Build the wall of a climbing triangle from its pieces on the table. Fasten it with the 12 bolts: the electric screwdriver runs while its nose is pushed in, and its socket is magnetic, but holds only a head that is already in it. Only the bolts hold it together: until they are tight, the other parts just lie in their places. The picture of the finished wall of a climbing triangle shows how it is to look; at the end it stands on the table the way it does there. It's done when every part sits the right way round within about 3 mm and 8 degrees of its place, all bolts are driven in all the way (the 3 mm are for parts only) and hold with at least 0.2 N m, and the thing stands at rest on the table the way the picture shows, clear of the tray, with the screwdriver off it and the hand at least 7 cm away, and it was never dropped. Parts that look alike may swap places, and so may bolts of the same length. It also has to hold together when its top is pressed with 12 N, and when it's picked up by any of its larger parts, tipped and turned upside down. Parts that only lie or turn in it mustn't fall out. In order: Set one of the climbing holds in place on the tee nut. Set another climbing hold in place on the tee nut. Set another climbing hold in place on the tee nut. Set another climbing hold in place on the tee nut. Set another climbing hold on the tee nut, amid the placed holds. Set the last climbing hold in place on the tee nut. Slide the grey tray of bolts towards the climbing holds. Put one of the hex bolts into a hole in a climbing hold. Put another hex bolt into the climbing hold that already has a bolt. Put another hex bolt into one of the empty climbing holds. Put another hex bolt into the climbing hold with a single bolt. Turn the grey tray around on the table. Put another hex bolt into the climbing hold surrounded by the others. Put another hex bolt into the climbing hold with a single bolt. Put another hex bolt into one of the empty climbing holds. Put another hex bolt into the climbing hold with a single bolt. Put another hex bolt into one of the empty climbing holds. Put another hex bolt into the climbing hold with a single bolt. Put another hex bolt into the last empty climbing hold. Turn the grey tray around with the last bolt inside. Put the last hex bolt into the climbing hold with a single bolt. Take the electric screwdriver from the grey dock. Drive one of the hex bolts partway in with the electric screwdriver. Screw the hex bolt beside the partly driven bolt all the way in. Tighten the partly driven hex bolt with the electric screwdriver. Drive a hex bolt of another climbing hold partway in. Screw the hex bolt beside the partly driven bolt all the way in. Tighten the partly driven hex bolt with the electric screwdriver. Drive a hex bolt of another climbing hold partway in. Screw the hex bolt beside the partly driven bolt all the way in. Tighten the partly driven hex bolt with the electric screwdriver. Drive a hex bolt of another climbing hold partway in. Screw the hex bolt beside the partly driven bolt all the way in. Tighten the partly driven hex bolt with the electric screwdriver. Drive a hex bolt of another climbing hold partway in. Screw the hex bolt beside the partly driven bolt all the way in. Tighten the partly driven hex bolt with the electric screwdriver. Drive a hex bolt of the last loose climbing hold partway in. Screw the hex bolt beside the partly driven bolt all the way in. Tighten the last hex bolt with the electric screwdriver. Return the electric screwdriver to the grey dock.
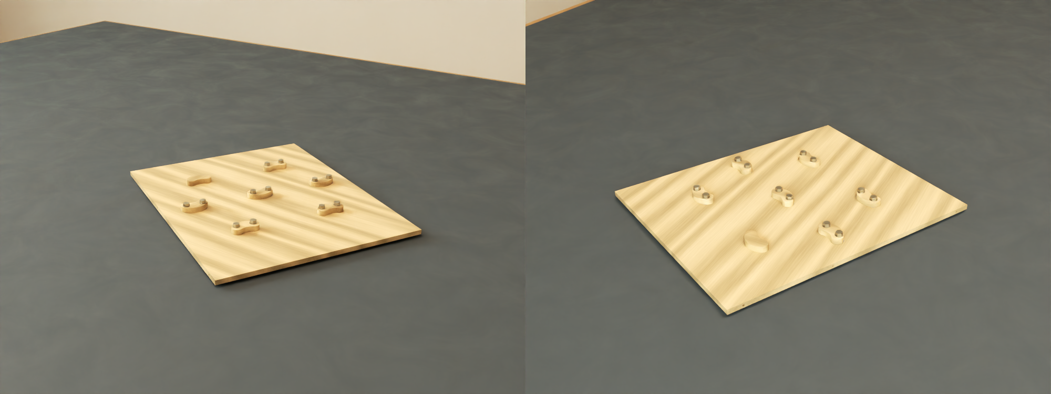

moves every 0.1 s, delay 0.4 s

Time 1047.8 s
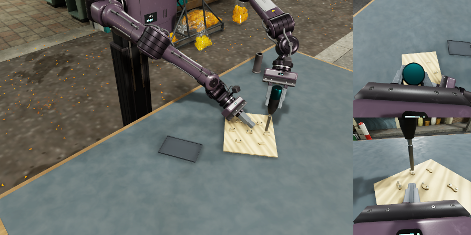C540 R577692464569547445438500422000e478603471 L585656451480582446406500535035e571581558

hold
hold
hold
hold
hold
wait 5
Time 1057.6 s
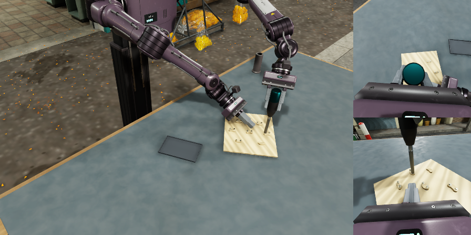C540 R577692464569547445438500422000e478603471 L585659451480582446406500535035e571583558

hold
hold
hold
hold
hold
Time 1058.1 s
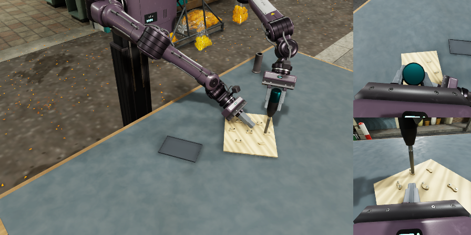C540 R577692464569547445438500422000e478603471 L585659451480582446406500535035e571583558

hold
hold
hold
hold
hold
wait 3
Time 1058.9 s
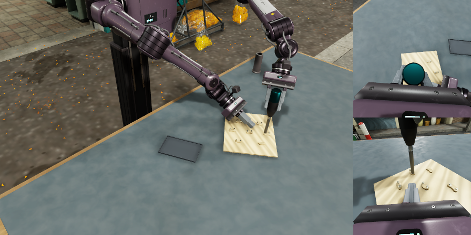C540 R577692464569547445438500422000e478603471 L585659451480582446406500535035e571583558

L499496501
L500493501
L500492502
L500495502
L503496500
L506496499
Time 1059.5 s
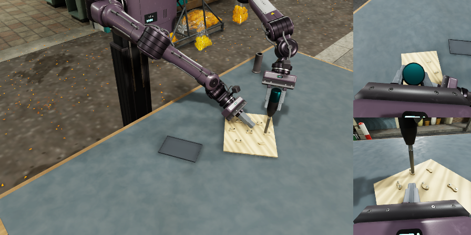C540 R577692464569547445438500422000e478603471 L585658451480582446406500535035e571583558

L508497498
L508497498
hold
hold
hold
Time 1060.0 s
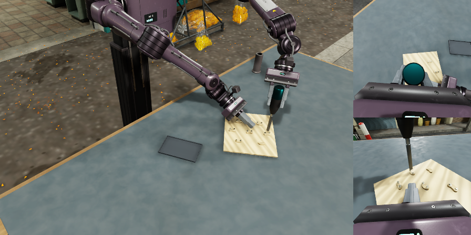C540 R577692464569547445438500422000e478603471 L588656451480582446406500535035e570582558

hold
hold
hold
hold
hold
hold
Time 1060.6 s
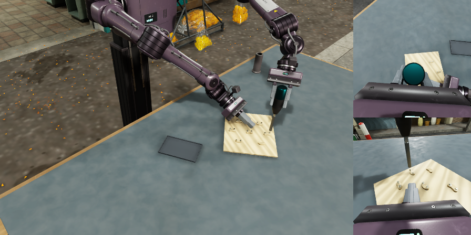C540 R577692464569547445438500422000e479603471 L589656450480582446406500535035e569582556

hold
hold
hold
hold
hold
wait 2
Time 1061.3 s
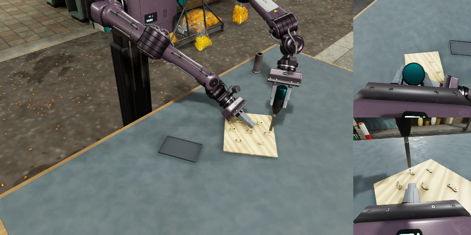C540 R577692464569547445438500422000e478603471 L589656450480582446406500535035e569582557

hold
hold
hold
hold
hold
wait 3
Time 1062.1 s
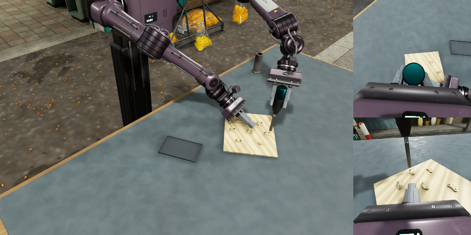C540 R577692464569547445438500422000e478603471 L589656450480582446406500535035e569582557

hold
hold
hold
hold
hold
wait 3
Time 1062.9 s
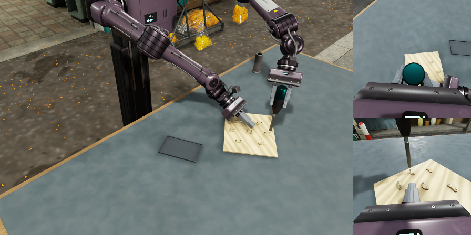C540 R577692464569547445438500422000e478603471 L589656450480582446406500535035e569582557

hold
hold
hold
L500500501
L500503502
L499504502
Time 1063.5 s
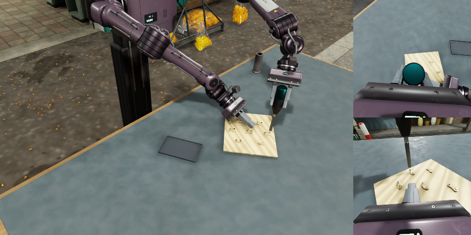C540 R577692464569547445438500422000e478603471 L589656450480582446406500535035e569582557

L499503501
L499502500
L499502500
L499501501
L499501501
L499501501
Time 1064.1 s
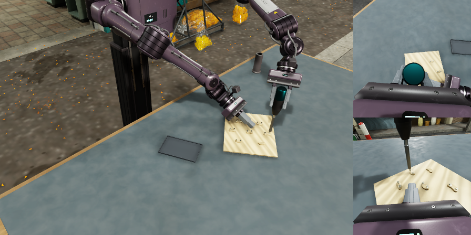C540 R577692464569547445438500422000e478603471 L589657450480582446406500535035e570583557

L498501500
hold
hold
hold
hold
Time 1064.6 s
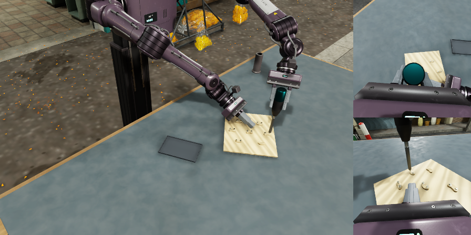C540 R577692464569547445438500422000e479603471 L589658450480582446406500535035e570583556

L500501500
L500502500
hold
hold
hold
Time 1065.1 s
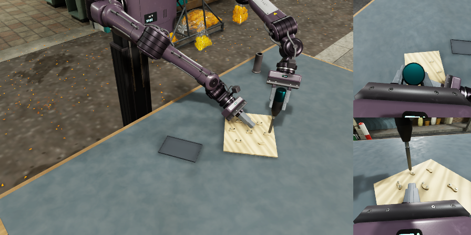C540 R577692464569547445438500422000e479603471 L589658450480582446406500535035e569583556

hold
hold
hold
hold
hold
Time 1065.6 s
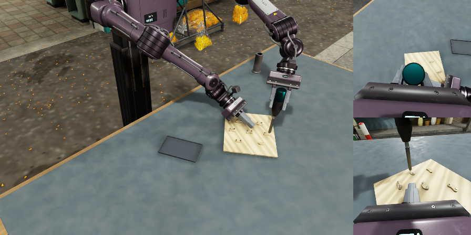C540 R577692464569547445438500422000e479603471 L589658450479582446406499535035e569584556

hold
hold
hold
hold
hold
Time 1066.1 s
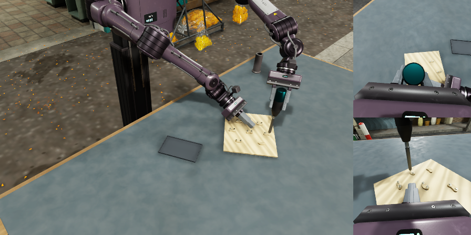C540 R577692464569547445438500422000e479603471 L589658450479582446406499535035e569584556

hold
hold
hold
hold
hold
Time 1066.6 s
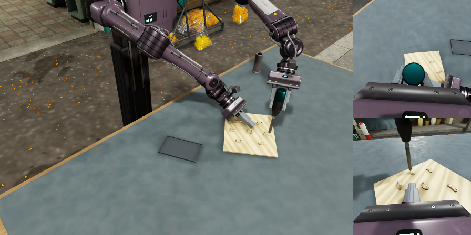C540 R577692464569547445438500422000e479603471 L589658450480582446406499535035e569584556

hold
hold
hold
hold
hold
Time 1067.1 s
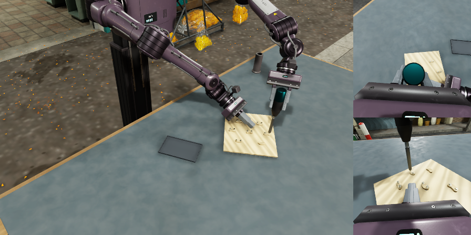C540 R577692464569547445438500422000e479603471 L589658450480582446406499535035e569584556

hold
hold
hold
hold
hold
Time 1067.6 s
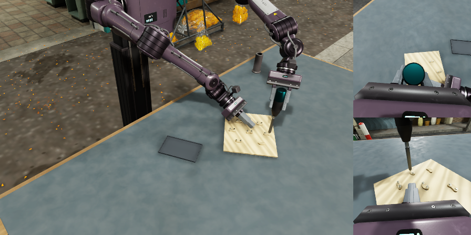C540 R577692464569547445438500422000e479603471 L589658450480582446406499535035e569584556

hold
hold
L499502500
L499504500
L500506500
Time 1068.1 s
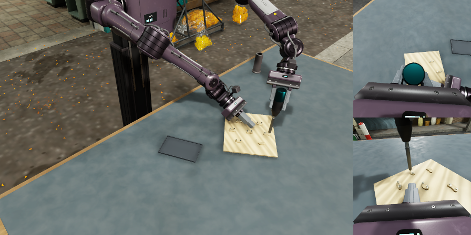C540 R577692464569547445438500422000e479603471 L589658450480582446406499535035e569584556

L500506500
L500507500
hold
hold
hold
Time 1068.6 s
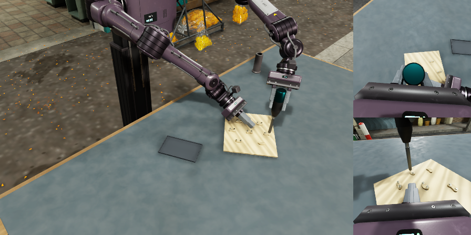C540 R577692464569547445438500422000e479603471 L589659450479582446406499535035e569584556

L499505501
hold
hold
hold
L499505500
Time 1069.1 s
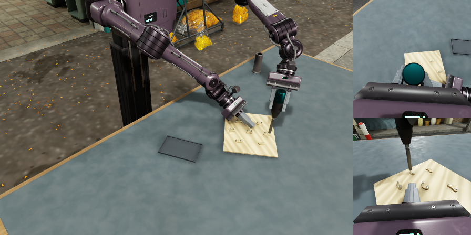C540 R577692464569547445438500422000e479603472 L589660450480582446406500535035e569584555

hold
hold
hold
hold
hold
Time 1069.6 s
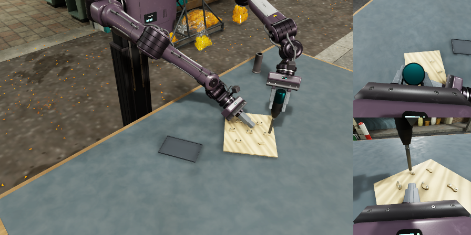C540 R577692464569547445438500422000e479603472 L589660450480582446406500535035e569585556

hold
hold
hold
hold
hold
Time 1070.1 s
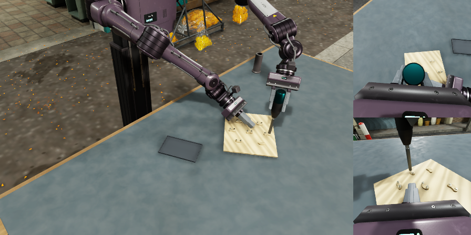C540 R577692464569547445438500422000e479603472 L589660450480582446406500535035e569585556

hold
hold
hold
hold
hold
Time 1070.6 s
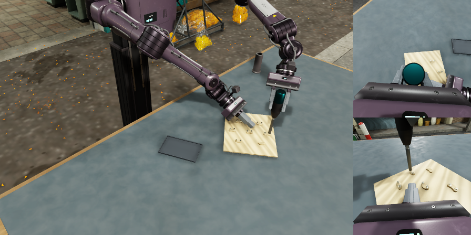C540 R577692464569547445438500422000e479603471 L589660450480582446406500535035e569585556

L499504500
hold
L499504501
L499504501
hold
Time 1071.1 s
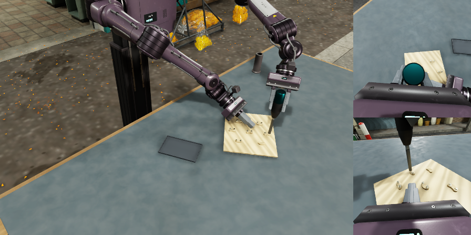C540 R577692464569547445438500422000e479603471 L589660450480582446406500535035e569585556

L499504500
L500505500
hold
hold
hold
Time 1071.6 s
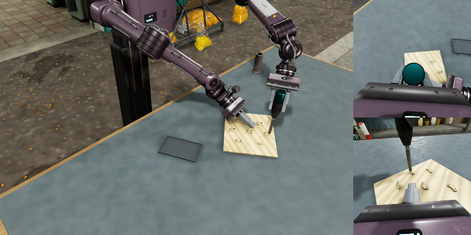C540 R577692464569547445438500422000e479603471 L589660450480582446406500535035e569585556

hold
hold
hold
hold
hold
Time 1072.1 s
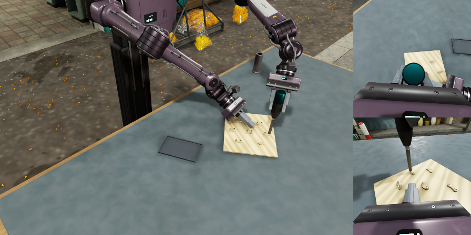C540 R577692464569547445438500422000e479603471 L589661450480582446406499535035e569585555

L499504500
hold
hold
hold
hold
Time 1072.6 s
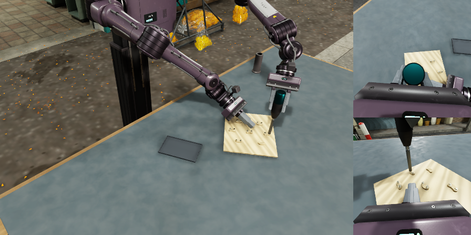C540 R577692464569547445438500422000e479603471 L589661450480582446406499535035e569585555

hold
L500501501
L500498501
L500498500
hold
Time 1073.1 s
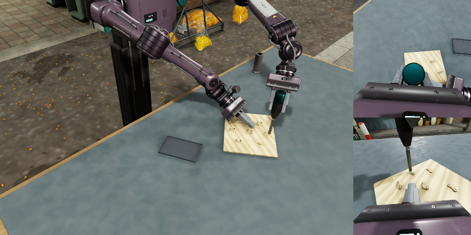C540 R577692464569547445438500422000e479603471 L589661450480582446406500535035e569585555

hold
hold
hold
hold
hold
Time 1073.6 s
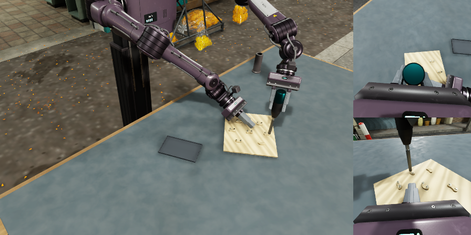C540 R577692464569547445438500422000e479603471 L589660450480582446406499535035e569584555

hold
hold
hold
hold
hold
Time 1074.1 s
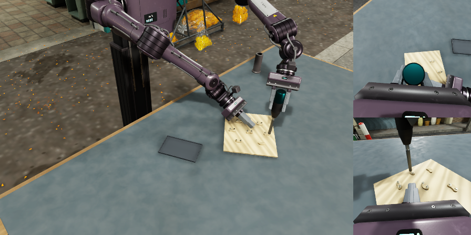C540 R577692464569547445438500422000e479603471 L589660450480582446406499535035e569584555

hold
hold
hold
hold
hold
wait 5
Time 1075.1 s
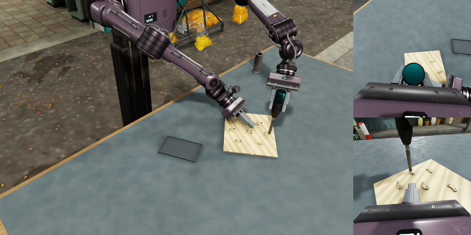C540 R577692464569547445438500422000e479603471 L589660450480582446406499535035e569584556

hold
hold
hold
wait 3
L500496501
L500493501
